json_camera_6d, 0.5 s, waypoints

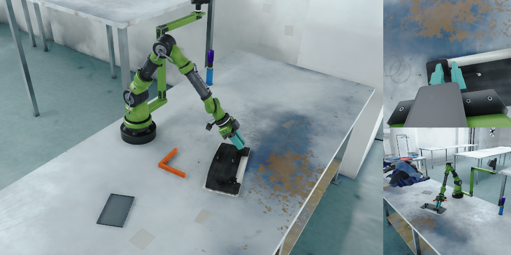R 213 73 1552, 58 75 31, -28 55 -79, 20. Camera 1005, 3 -82 -56
{"arm": {"position": [0.213, 0.073, 1.552], "rotation": [0.764, -0.368, -0.531, -0.284, 0.546, -0.788], "gripper": 0.020}}

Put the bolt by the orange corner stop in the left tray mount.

{"arm": {"position": [0.173, 0.058, 1.531], "rotation": [0.710, -0.091, -0.699, -0.415, 0.748, -0.518], "gripper": 0.020}}
